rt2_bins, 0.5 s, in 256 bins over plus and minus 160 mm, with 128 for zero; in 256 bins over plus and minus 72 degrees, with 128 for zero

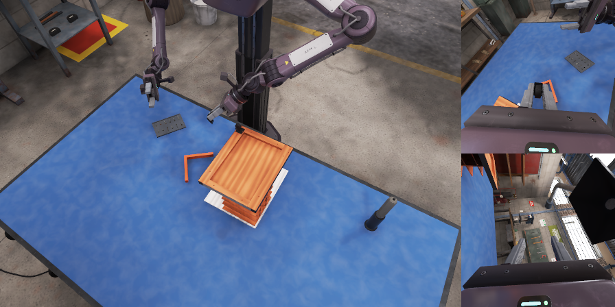R 493 -135 268, 71 64 29, -22 -19 96, 53. L 453 152 298, 51 -56 -65, -86 -38 -35, 17. Base. Camera 1047 670 1186, -45 -34 -83, -55 83 -4

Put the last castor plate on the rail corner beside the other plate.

0 128 128 128 128 128 128 131 98 217 118 158 149 123 254 128 128 128
